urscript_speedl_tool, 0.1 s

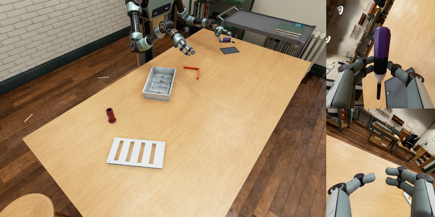R 159 551 952, 61 36 -71, -52 -49 -70, 20, tips 0 -19 129, 12 18 131, -12 18 131. L 542 755 1534, 53 27 -80, -53 85 -6, 24, tips 0 21 146, 12 -20 147, -12 -21 146. Base. Camera 877, -1 72 69, 100 1 0

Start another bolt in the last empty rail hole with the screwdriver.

speedl(in_tool([0.007, -0.007, 0.000, 0.00, 0.00, 0.00]), a=5) # right
rq_move(216) # right
set_thumb([0.000, 0.000, 0.000]) # right
set_index([0.000, 0.000, 0.000]) # right
set_middle([0.000, 0.000, 0.000]) # right
speedl(in_tool([-0.009, 0.000, 0.001, 0.00, 0.00, 0.00]), a=5) # left
rq_move(236) # left
set_thumb([0.000, 0.000, 0.000]) # left
set_index([0.000, 0.000, 0.000]) # left
set_middle([0.000, 0.000, 0.000]) # left
set_base([-0.019, -0.052, 0.00])
